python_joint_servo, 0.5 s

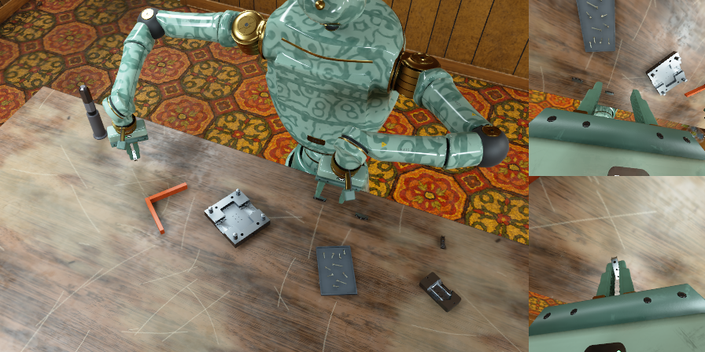R joints 72 86 -78 100 110 -86 -1, 415 -510 46, 0 0 -100, 66 -76 0, 9. L joints 114 46 -95 120 131 -94 114, 438 137 204, 0 -19 -98, 22 -96 18, 51. Torso joints 245. Base. Camera 1243 336 1279, -57 -27 -77, -41 91 -2
right.servo_j([1.250, 1.497, -1.357, 1.742, 1.914, -1.505, -0.023])
right.gripper.move(0.009)
left.servo_j([1.991, 0.796, -1.662, 2.086, 2.280, -1.642, 1.982])
left.gripper.move(0.051)
torso.move(0.245)
base.move(0.000, 0.000, 0.000)

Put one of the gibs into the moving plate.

right.servo_j([1.308, 1.519, -1.263, 1.881, 2.176, -1.595, 0.083])
right.gripper.move(0.000)
left.servo_j([1.707, 0.928, -1.394, 2.097, 2.258, -1.441, 1.180])
